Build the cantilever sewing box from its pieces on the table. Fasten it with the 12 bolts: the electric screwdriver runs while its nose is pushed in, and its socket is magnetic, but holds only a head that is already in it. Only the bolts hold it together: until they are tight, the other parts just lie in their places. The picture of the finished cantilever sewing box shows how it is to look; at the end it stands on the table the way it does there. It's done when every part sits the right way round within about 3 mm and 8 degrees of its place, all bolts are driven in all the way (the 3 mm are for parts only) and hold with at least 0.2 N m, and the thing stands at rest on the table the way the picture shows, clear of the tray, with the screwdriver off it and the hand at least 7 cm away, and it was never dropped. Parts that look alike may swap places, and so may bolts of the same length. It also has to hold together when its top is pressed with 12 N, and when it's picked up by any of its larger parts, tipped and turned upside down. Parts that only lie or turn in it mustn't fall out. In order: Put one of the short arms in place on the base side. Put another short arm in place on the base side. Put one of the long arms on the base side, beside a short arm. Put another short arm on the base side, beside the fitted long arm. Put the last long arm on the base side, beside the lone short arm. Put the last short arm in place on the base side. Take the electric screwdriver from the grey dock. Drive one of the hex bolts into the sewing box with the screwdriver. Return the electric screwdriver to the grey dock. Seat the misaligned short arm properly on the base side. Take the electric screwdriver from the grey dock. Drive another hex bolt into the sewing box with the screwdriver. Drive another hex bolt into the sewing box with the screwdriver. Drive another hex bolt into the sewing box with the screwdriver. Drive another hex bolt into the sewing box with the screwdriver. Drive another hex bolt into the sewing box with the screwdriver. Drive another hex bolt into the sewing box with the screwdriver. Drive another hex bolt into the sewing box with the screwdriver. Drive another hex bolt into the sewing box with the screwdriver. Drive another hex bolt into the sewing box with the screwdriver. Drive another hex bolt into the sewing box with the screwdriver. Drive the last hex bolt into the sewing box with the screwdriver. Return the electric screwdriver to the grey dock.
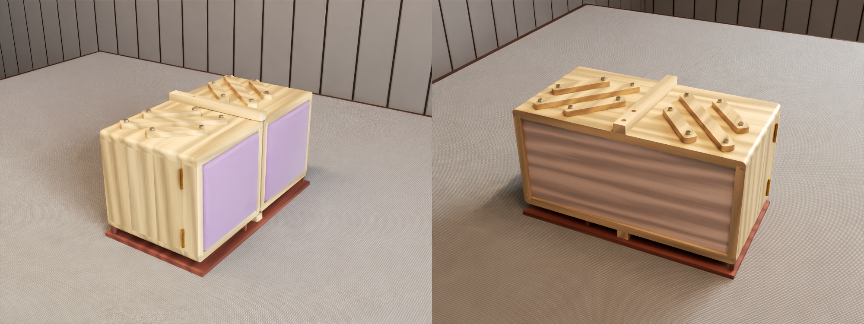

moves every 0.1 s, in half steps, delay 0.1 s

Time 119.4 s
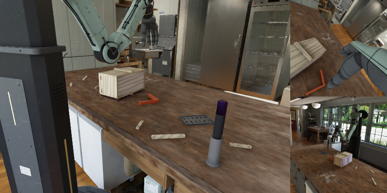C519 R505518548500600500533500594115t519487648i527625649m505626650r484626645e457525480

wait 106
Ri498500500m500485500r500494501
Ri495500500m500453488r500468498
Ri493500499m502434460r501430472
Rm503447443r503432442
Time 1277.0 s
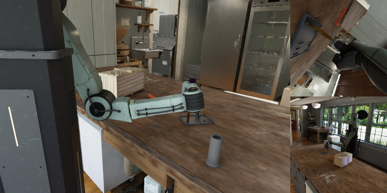C519 R572568472579506561439503579000t544576623i527549578m507548577r487545571e461568419

R501500491500520500500
R501500494500520500500
R501500494501518498500m499508494
R501500491501518498500
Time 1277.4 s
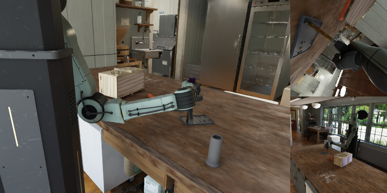C519 R572568469587506548452504587000t544576623i527549578m507548577r487545570e453571420

R502500489500518500500r499505495
R504500490500518500500m500508494
R503500492501518498500
R501500491501518498500
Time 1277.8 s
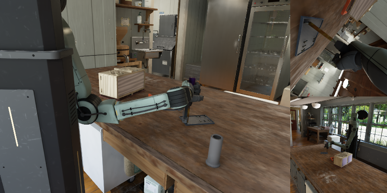C519 R573568467593506536464504593000t544576623i527549578m507548578r486545570e448573421

R500500493500518500500
R501500494498514499500
R500498496499510497500
R501498498501506498500r500506496
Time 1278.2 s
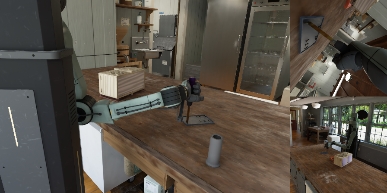C519 R574567465597506524476504597000t544576623i527549578m507548578r486545570e442574422

Ri500507492
R500500500
hold
hold
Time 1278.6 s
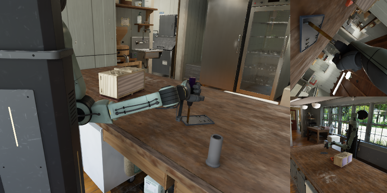C519 R574567464598505521478504598000t544576623i527549578m507548578r487545571e441575422

hold
Ri501507492
hold
Rm501508494
Rr499505495
hold
Rm500508494
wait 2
R500496500
R500490500
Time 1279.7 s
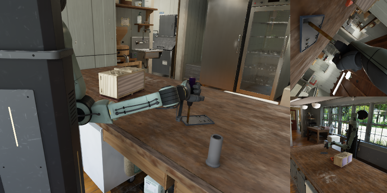C519 R574567464598505521478504598000t544576623i527549578m507548578r486545571e441575422

R500482512492500502500
R502478527482498503500
R502482539475496503500i501507492
R500494545468496502500
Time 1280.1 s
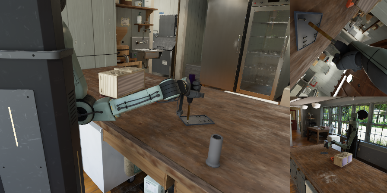C519 R574564468597508522477513597000t544576623i527549578m507548578r486545571e443574423

R497504546467498500500
R495506546467498500500m499508494
R494508543467498500500r500505496
R495510542467498500500
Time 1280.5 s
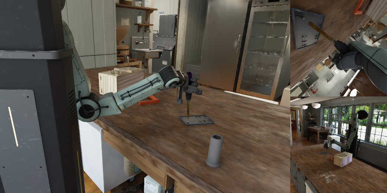C519 R574565478597512521476537589000t544576623i527549578m507548578r486545571e447573427

R495510542466498498500
R493512541467498496500
R488516538467498496500m500508494
R488516535468500494500
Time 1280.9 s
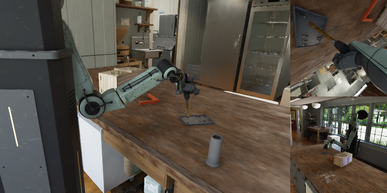C519 R573568487597514519476560576000t544576623i527549578m507548578r487545571e449572432

R489518533468500492500
R489520533469500490500
R487522532469500490500
R488522530470500488500
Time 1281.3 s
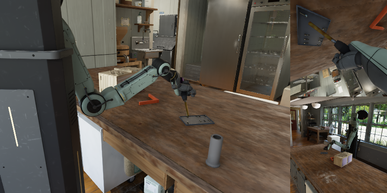C519 R570573495598510516482579559000t544576623i527549578m507548578r487545571e448572436

R489522526471502486500r500505495
R488524523471502486500
R488528519475500487500
R489532514483500489500
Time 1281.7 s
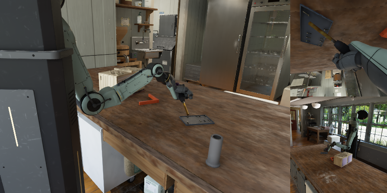C519 R568578500599502514492592539000t544576623i527549578m507548578r487545570e446572440

R493532507490500494500
R498526503496500500500
R500516500
Rm501508494
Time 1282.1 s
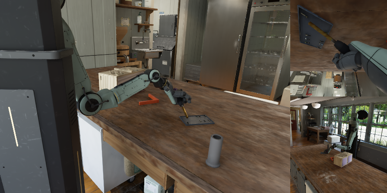C519 R567584502599499514496594533000t544576623i527549578m507548578r487545570e443573440

Rr499505496
hold
Rm500508494
hold
hold
hold
hold
hold
hold
Rm499508494
hold
hold
hold
hold
hold
Rm500508494
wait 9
Rm501508494
hold
Ri501506491
hold
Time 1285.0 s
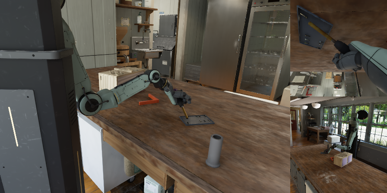C519 R567585502599499514496594533000t544576623i527549578m508548578r487545571e443573440

Rm500508494r500505495
hold
hold
hold
Ri500507492
Rm499508494
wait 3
Rr499505496
hold
Ri501507492m500508494
hold
R499500497500502500500r500505496
R500502496501504498500
R501504494501506494500
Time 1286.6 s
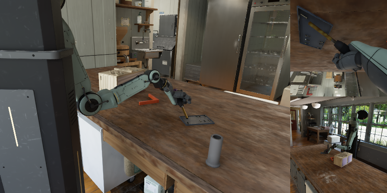C519 R567585501599498513497594534000t544576623i527549578m507548578r487545571e443573440

R504506490501510491500
R503506488501510491500
R500502488
R500500488498502499500
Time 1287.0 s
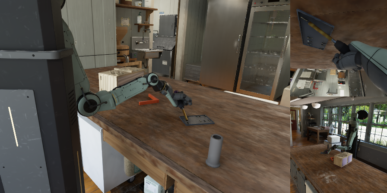C519 R568586499599492507506594535000t544576623i527549578m507548578r487545571e441573439

R502500489
R500500493
R500498493m501508494
R499498497
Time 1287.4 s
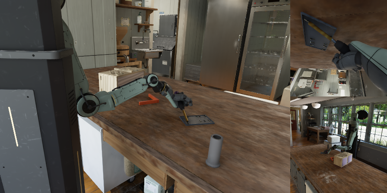C519 R568586497599491506506594534000t544576623i527549578m507548578r487545571e440574438

R500498504
R499498509
R497498508m500508494
R497502505
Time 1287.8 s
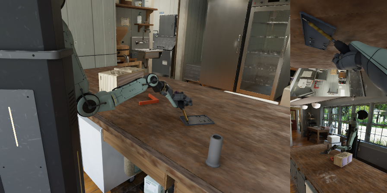C519 R568586498599491506506594534000t544576623i527549578m508548578r487545571e440573438

R499504502
hold
R500500500
Rm499508494
hold
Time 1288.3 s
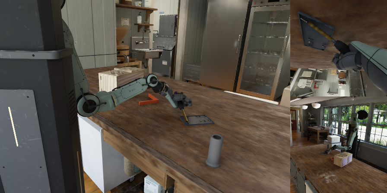C519 R568586498599491506506594534000t544576623i527549578m507548578r487545571e440573439

hold
Rr499505496
hold
Rm500508494
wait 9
Rm501508494
hold
Rr500505495
Rm500508494
hold
hold
hold
Ri501507493r500505496
hold
hold
hold
hold
Rm499508494r499505496
Ri501507492
hold
hold
hold
hold
hold
Rm500508494
R503498499502502501500
R510496495502508501500
R511494493502508501500
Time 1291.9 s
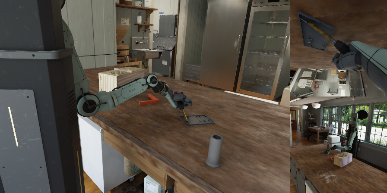C519 R568586498599491506507594535000t544576623i527549578m507548578r487545571e441573439

R506494494
R501496494499502502500
hold
R499498497
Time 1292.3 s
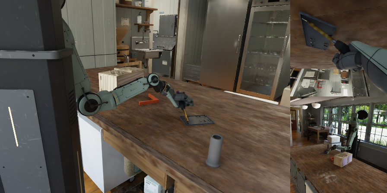C519 R570586497600491502508593535000t544576623i527549578m507548578r487545571e442573440

R500500496
R500502496
R499502497m501508494
R499502497
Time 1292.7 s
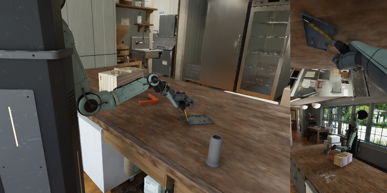C519 R570586496600491501508593535000t544576623i527549578m507548578r487545571e442573439

R501502498
R500502500
R499498506
R497498508499498506500i500507492m500508494r500504495
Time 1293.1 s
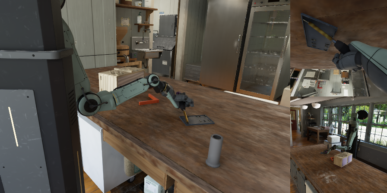C519 R570586496600491501508594535000t544576623i527549578m508548578r487545571e442573439

R500500507500496512500
R502502504499494516500
R502504501498492518500m499508494
R501504498499494513500
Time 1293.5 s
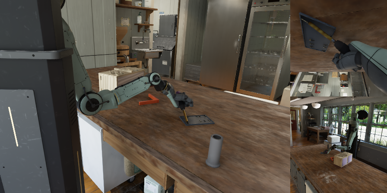C519 R570587497600498504500594534000t544576623i527549578m507548578r487545570e444572440

R502502497
hold
R501502498
Rr499505496
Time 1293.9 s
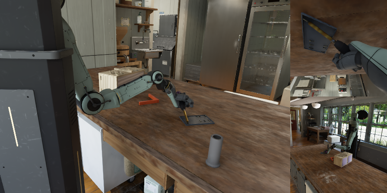C519 R570588497600503506495594534000t544576623i527549578m507548578r487545570e445572440

R499502497
R500500500501500503500
R497498505i501506491
R496498510499498506500
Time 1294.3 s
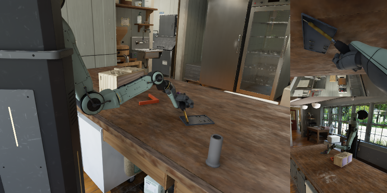C519 R570589497600504506494594534000t544576623i527549578m507548578r486545571e445572440

R497500508497496512500
R500502504499494516500m501508494
R500504500499492516500
R502504497499494513500i501507492
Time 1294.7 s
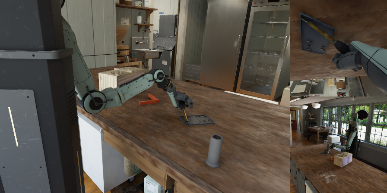C519 R570590498599511509487594533000t544576623i527549578m507548578r486545571e447571441

R503502495499498509500
Rr500505496
R501500498
R501502498
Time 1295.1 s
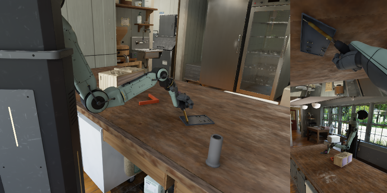C519 R570591498598517512480593532000t544576623i527549578m507548578r487545571e450570442

R501502498m499508494
R500500500
R497498505
R496498510499498506500
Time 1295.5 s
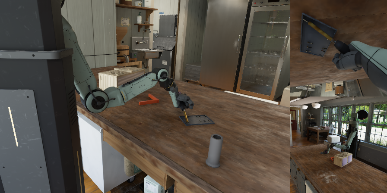C519 R570591498598517511480593532000t544576623i527549578m507548578r487545571e450570442

R497500508499496513500
R498502503499494516500
R498506499499492516500
R499504497499494513500
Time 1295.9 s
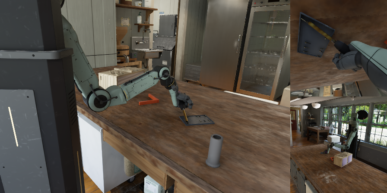C519 R570592499596524514473591531000t544576623i527549578m507548578r487545571e452569443

R499502497497498508500
R501500498
R501502498
R501502498m500507493
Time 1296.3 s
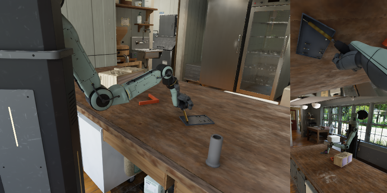C519 R570593499594529516467590529000t544576623i527549578m507548578r487545571e454568443

R499502497
hold
R499496497
R500494500r499504495
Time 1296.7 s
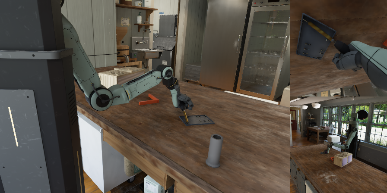C519 R570594499594529516467590529000t544576623i527549578m507548577r487545571e454568443

R499492502
R498492503m501508494
R499492506
R497492508
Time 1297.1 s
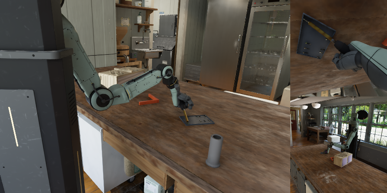C519 R570593499594529516467590529000t544576623i527549578m507548577r486545570e454568443

R499490509r500505496
R499490509
R497492508
R497494505m499508495
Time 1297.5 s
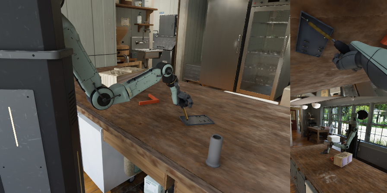C519 R570591501594529516467590529000t544576623i527549578m508548577r487545570e455568444

R498496503
hold
hold
Rm500508494
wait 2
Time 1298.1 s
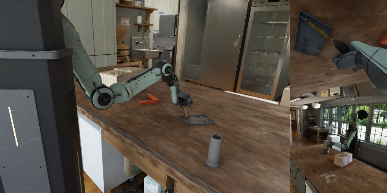C519 R569590502594529516467590529000t544576623i527549578m507548578r486545571e455568445

hold
hold
hold
hold
Rr499505496
hold
hold
hold
hold
Rr500505496
hold
hold
hold
hold
Ri500507493
hold
hold
hold
Ri501507492
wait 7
Ri501507492
Rm501507493
hold
hold
hold
R498502499500498504500m500508494r499504496
R499504497500498507500
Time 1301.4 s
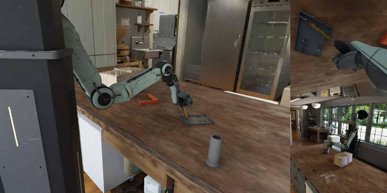C519 R569591502594530516467590529000t544576623i527549578m508548577r487545571e455568445

R500510496498496511500
R499514497498494515500
R498516499498494515500
R498514499498494515500m499508494
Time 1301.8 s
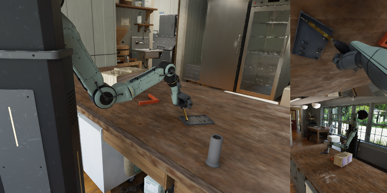C519 R569594501591537519458587527000t544576623i527549578m507548578r486545571e458567445

R498510499r500504496
R500506500
hold
R500498500499500502500
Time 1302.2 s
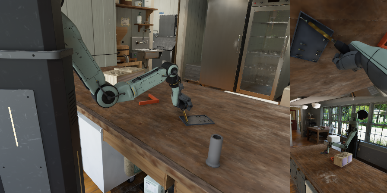C519 R569596501588542521454585526000t544576623i527549578m507548578r487545571e460566445

hold
hold
hold
hold
Rm500508494
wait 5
Ri501506491r500504495
hold
hold
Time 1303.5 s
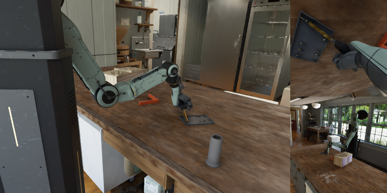C519 R569596501588542521454585525000t544576623i527549578m507548578r487545570e460565446

hold
hold
Ri501507492
Rr500505496
Rm501508494
hold
hold
Rm500508494
Rr499505496
hold
hold
Rm499508494
Ri500507492
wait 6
Ri501507492
hold
hold
R499496494
R500494493m500508494
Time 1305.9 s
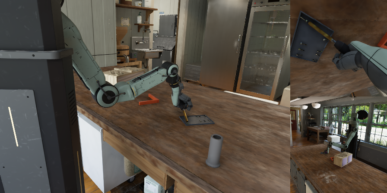C519 R569596501588542521454585525000t544576623i527549578m507548578r487545571e460565446

R500496493
hold
R499500497
R499500497
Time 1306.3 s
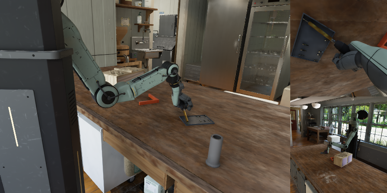C519 R569596500588542521453585525000t544576623i527549578m507548578r487545571e460566445

R499502497m501508494
R499502497
R500502496
Rm500508494
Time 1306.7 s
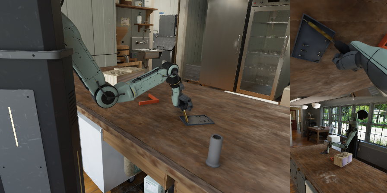C519 R569596499588542520454585526000t544576623i527549578m508548578r487545571e460566445

R499498502
R496498507500498504500
R495498508501496510500
R497498505500494514500
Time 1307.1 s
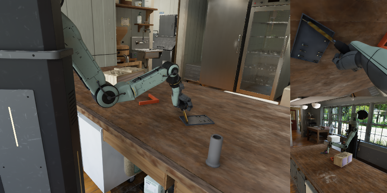C519 R569597500587544521452584525000t544576623i527549578m507548578r487545571e460565445

R497502501499492516500
R497504498499494516500
R499502497498496511500m499508494
R500502496
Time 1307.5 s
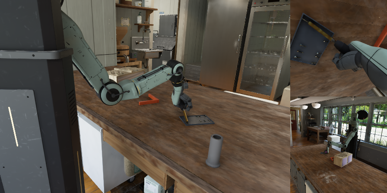C519 R568598501581553525442578523000t544576623i527549578m507548578r487545571e465563446

hold
R499502497
R500502496
R500502496
